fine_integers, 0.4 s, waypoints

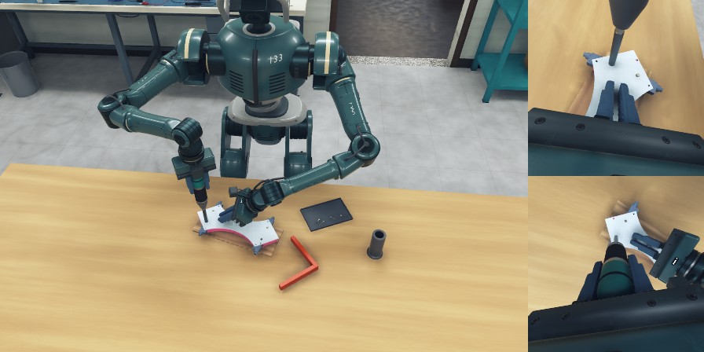R 451 -135 197, -1 0 -100, -48 88 0, 36. L 440 -81 48, -2 -77 -64, -100 3 0, 8. Base. Camera 1281 192 1123, -69 -11 -72, -12 99 -4
45124,-13489,19725,7754,-30388,0,3620,43960,-8120,4767,16734,-17179,7869,823,0,0,0

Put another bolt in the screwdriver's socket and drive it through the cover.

45184,-13470,20215,7755,-30372,26,2637,43904,-8042,4277,16787,-17192,7747,911,-1,16,1
